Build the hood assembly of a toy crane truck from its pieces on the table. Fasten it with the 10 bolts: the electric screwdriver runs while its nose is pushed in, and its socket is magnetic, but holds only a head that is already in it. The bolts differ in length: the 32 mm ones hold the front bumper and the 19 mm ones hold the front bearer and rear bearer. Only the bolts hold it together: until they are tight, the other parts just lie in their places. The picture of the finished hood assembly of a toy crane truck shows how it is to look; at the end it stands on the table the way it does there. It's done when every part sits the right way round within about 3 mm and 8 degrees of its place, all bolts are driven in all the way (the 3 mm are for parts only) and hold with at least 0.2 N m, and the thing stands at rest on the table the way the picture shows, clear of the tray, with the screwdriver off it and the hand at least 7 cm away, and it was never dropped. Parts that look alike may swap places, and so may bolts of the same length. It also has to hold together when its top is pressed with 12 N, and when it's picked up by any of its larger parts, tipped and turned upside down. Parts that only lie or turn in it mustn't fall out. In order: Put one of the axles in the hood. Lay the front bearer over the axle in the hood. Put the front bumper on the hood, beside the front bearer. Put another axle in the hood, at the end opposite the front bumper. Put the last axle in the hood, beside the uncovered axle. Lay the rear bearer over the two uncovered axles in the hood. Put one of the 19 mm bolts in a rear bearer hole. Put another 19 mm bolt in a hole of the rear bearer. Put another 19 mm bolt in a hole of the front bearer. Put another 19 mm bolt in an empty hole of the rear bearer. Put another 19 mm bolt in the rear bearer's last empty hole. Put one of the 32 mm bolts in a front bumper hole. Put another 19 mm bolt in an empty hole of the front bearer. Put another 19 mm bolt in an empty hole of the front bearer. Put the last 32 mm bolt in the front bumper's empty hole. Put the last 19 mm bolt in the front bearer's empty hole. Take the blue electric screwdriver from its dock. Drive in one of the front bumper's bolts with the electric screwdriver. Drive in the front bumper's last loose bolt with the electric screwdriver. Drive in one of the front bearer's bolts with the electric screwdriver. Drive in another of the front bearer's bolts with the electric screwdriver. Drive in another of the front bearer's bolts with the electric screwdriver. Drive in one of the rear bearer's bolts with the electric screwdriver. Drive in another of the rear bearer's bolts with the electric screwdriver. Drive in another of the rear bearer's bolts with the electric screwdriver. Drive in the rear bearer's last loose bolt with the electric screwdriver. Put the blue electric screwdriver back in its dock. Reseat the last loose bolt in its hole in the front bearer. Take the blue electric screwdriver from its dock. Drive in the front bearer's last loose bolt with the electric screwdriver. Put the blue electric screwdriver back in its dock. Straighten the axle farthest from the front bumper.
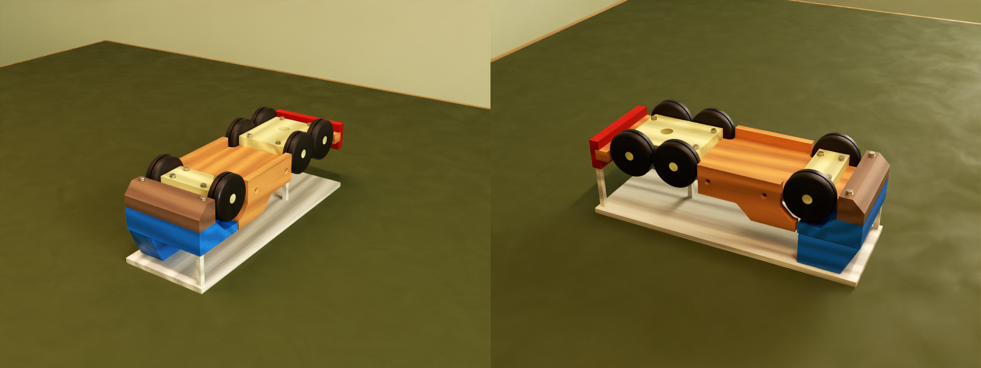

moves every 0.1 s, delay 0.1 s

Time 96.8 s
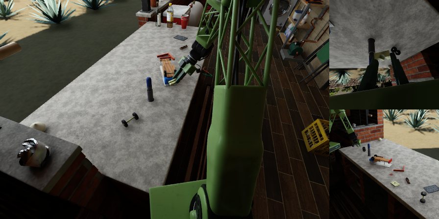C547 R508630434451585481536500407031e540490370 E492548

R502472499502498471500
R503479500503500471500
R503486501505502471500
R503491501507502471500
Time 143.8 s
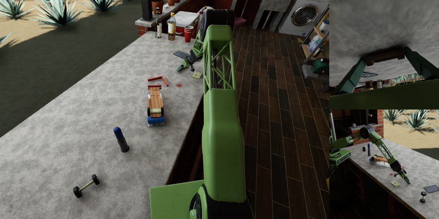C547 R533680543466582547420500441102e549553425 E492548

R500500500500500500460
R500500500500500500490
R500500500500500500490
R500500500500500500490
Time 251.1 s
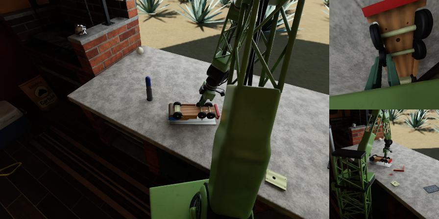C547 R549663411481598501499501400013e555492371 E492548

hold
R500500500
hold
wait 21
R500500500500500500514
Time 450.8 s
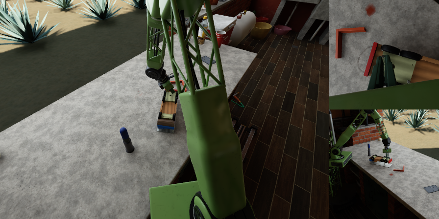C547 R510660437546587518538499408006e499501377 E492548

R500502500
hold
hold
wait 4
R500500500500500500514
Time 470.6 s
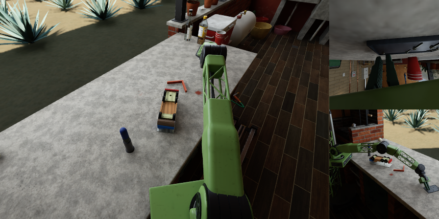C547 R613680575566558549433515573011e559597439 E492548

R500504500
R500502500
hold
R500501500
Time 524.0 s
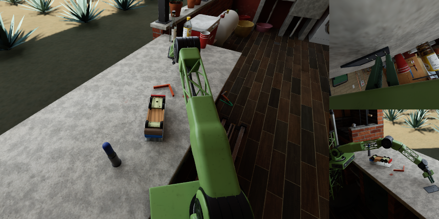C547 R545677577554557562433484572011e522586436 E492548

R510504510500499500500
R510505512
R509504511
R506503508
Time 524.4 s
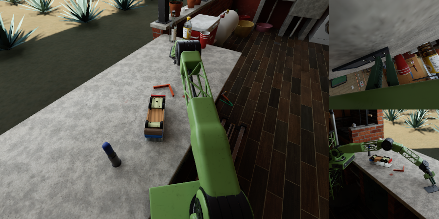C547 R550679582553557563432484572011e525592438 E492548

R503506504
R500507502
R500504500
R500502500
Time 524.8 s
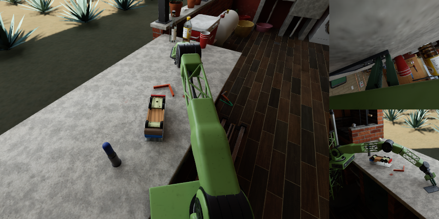C547 R550681583553557563432484572011e525595439 E492548

R500502500
hold
R500502500500500500489
hold
hold
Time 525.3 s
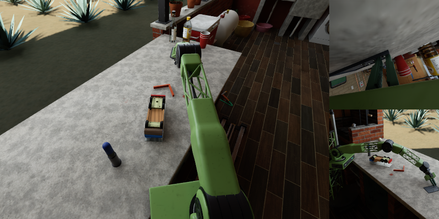C547 R550681583553557563432484572007e525595439 E492548

hold
hold
hold
hold
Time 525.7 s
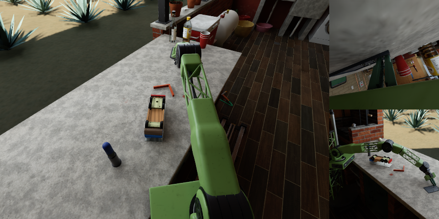C547 R550681583553557563432484572006e525595439 E492548

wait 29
R500499500
R500495500
R500488500
R500481500
R500477498
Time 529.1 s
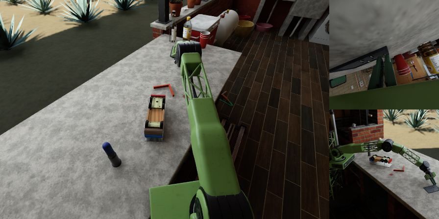C547 R550676583553557563432484572006e526592438 E492548

R499476495
R499475486498500500500
R499477473495500500500
R500481462493500500500
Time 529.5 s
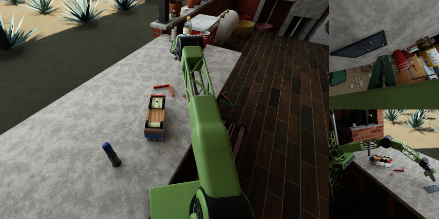C547 R550666577553558561432486572006e525577434 E492548

R500488453491500499500
R500493448490500499500
R499495447490500500500
R499498447490500500500
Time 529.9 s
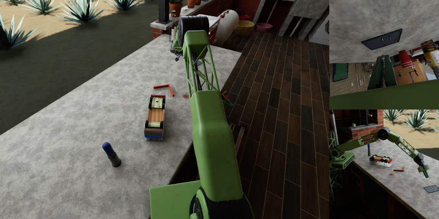C547 R550661552553566553431497572006e525555425 E492548

R499500447490500499500
R499501447490500499500
R499502446490500500500
R499503446491500500500
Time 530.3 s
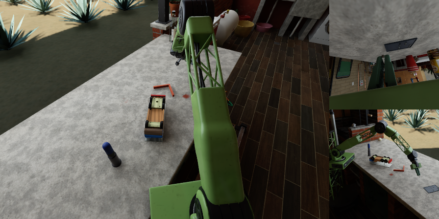C547 R549661532554571546430507571006e525540416 E492548

R499503447491500499500
R499503447491500499500
R500502447491500500500
R500501448491500500500
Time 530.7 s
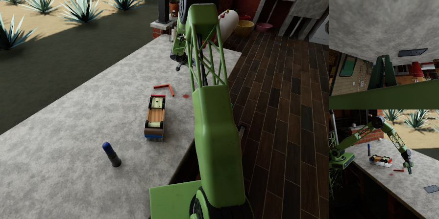C547 R549662506554576536430517569006e524528408 E492548

R499500449492500499500
R499499454493500499500
R500499461494500499500
R500499471496500500500
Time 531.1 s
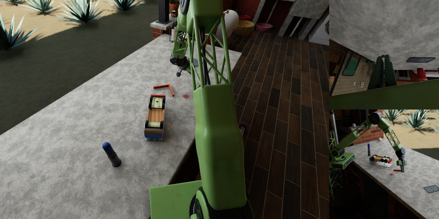C547 R549661489555578531429524567006e523519401 E492548

R500499482497500500500
R500499490
hold
R500500499
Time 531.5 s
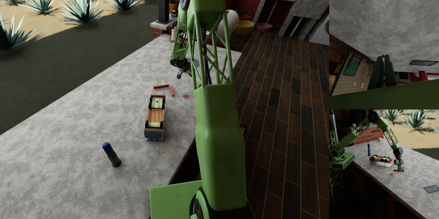C547 R549661484555578529429525566006e523517399 E492548

hold
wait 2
B498501504
B493506518
B486512535
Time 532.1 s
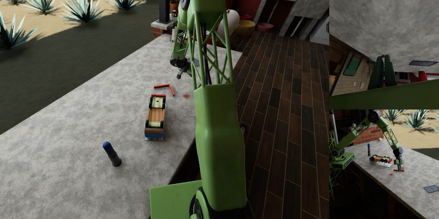C547 R549661484555579528429525566006e523517399 E492548

B481516548
B481517550
B485515542
B492509524
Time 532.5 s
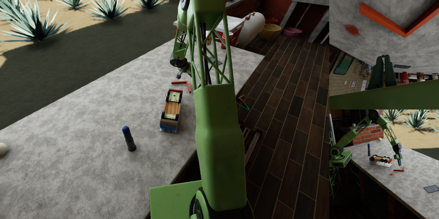C547 R549661484555578529430526566006e523517399 E492548

hold
hold
hold
hold
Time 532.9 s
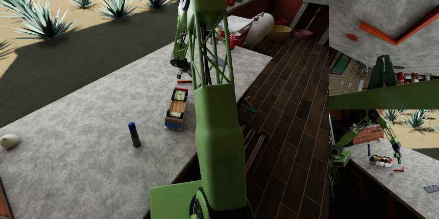C547 R549661484555578529429525566006e523517399 E492548

hold
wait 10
R500496499
R499491498500499500500
R497485491498497499500
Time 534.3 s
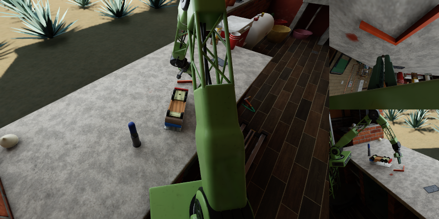C547 R549659483555578529429525566006e523515398 E492548

R494481483495493498500
R490479472490489498500
R487479463486485497500
R485483457483482496500
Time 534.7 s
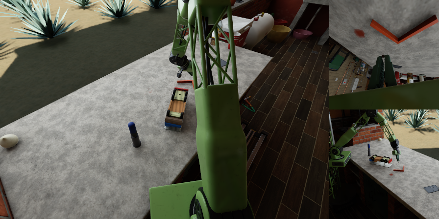C547 R545651472553580527421536549006e522506388 E492548

R484486452481481496500
R484489450480480496500
R484491448480479496500
R484493448479479497500
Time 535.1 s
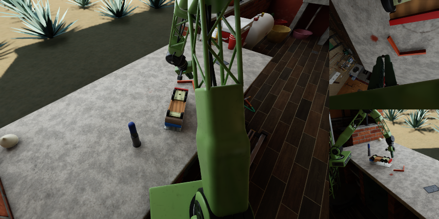C547 R539645450552583521414550511006e519495375 E492548

R484495448479479497500
R483496448479478498500
R483497448479477498500
R483499448479477499500
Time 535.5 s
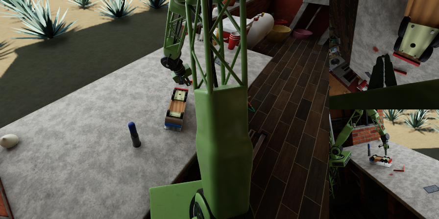C547 R533643430550586513419551472006e515488364 E492548

R483500448479477499500
R484501448479477499500
R484501449478477500500
R484503450478477500500
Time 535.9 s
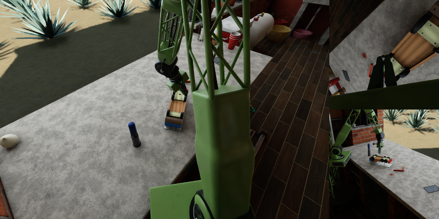C547 R526643408549587505438538432006e511484355 E492548

R485505450479477501500
R486507454480478501500
R488509461482481500500
R491513471485486500500
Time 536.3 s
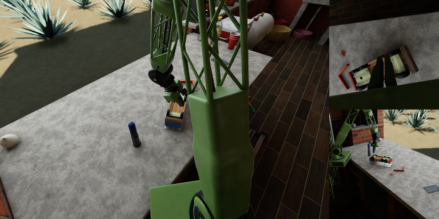C547 R520645387549587495466514407006e504483351 E492548

R494516480488491500500
R497516489493495500500
R498514497497498500500
R500510499
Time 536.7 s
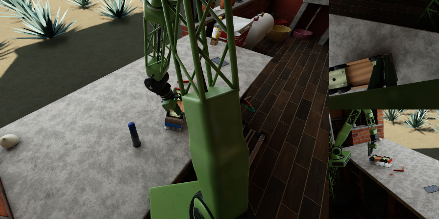C547 R517652380550586489478500402006e500487357 E492548

R500507500
hold
hold
hold
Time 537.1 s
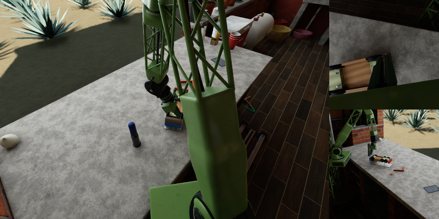C547 R517654380550586489478500403006e499488358 E492548

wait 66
R500501499
R500502499501500500500
R500503499
hold
hold
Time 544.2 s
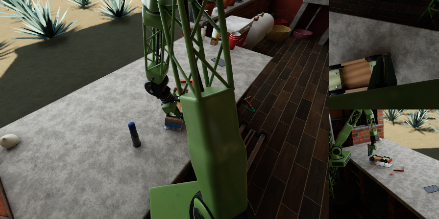C547 R517655379550586489478501403006e498489359 E492548

hold
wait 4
R501501500500500501500
R501501500501500501500
R500500500501500501500
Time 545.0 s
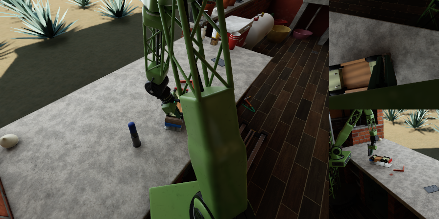C547 R518655379549586490478501403006e499489359 E492548

hold
hold
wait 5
R500501500
hold
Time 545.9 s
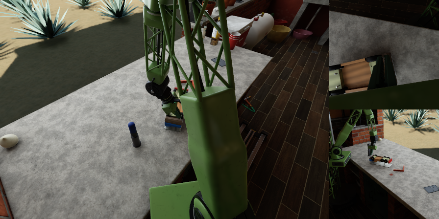C547 R518655379549587490478502403006e499489359 E492548

R500501500
R500501500
hold
R500501500
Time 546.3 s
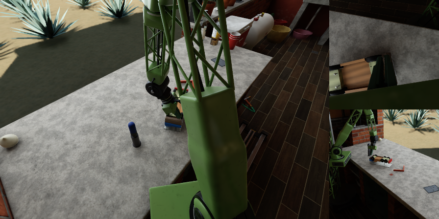C547 R518656379549587490478501403006e499489359 E492548

hold
R500501500
R501501500
hold
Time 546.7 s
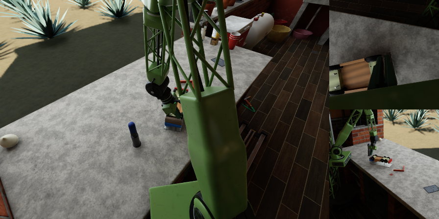C547 R518656379549587490478501403006e499489360 E492548

R500501500
hold
R500501500
R500501500
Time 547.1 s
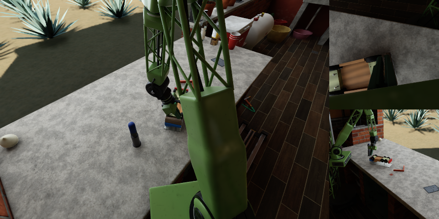C547 R518656379549587490478501403006e499489360 E492548

R500502500
hold
R500501500
R500501500
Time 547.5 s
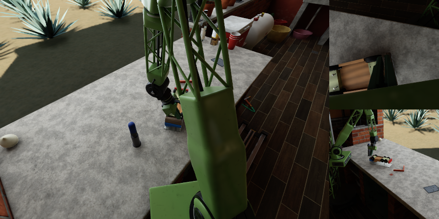C547 R518657379549587490478501403006e498490361 E492548

hold
R500501500
R500502500
hold
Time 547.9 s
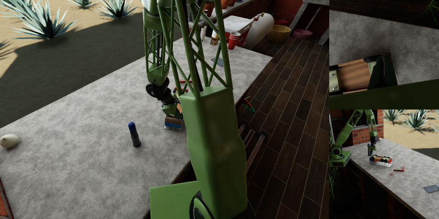C547 R518658379549587490478502403006e498490361 E492548

hold
R500501500
hold
hold
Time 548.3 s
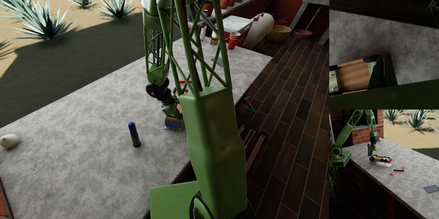C547 R518658379549587490478501403006e498491361 E492548

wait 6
R500501500
hold
hold
R500501500
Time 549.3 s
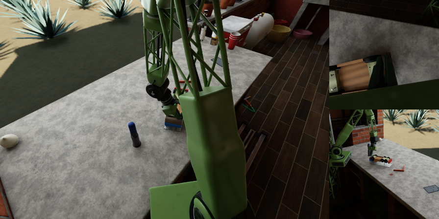C547 R518658379549587490478502403006e498491362 E492548

hold
hold
R500500500
R500501500
hold
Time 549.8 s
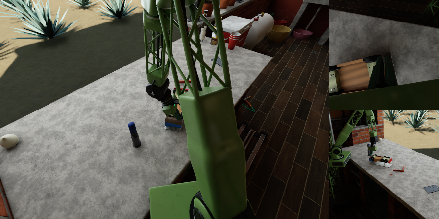C547 R518659379549587490478501403006e498491362 E492548

hold
R500501500
hold
hold
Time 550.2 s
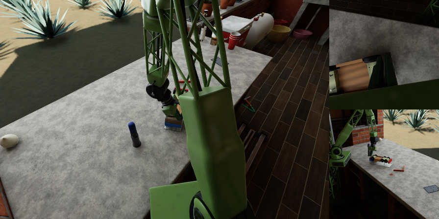C547 R518659379549587490478501403006e497491363 E492548

R500501500
hold
hold
hold
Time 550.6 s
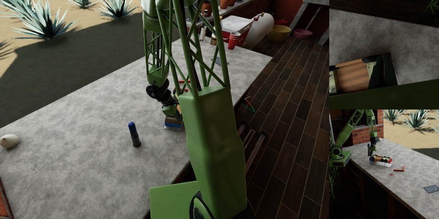C547 R518660379549587490478501403006e497492363 E492548

hold
hold
hold
hold
R500500500500500500514
R500500500500500500505
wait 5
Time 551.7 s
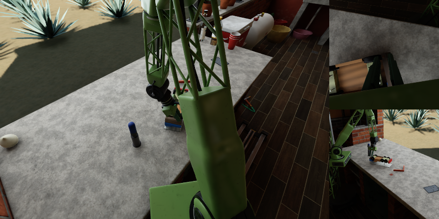C547 R518660379549587490478501403013e497492363 E492548

hold
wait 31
R500496500
R500491500
R500484500
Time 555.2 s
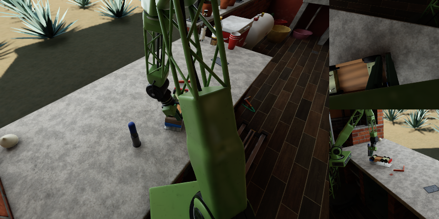C547 R518658379549587490478502403011e498490361 E492548

R499479500
R499475500501500500500
R500476500
R501481500500500500500
